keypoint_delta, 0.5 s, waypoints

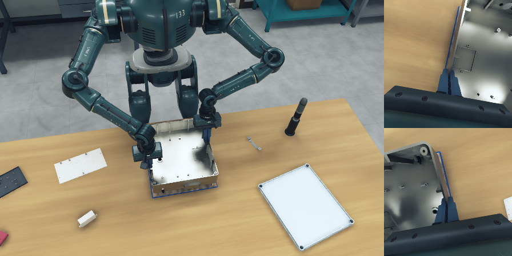R -126 1145 700, 1 100 0, -98 1 -21, 3. L 113 1143 838, 5 96 -27, -98 -1 -21, 3. Base. Camera 1978, 3 79 62, 100 -4 0

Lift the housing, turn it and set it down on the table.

R501502501511500502485500498 L499501500487500499513500504
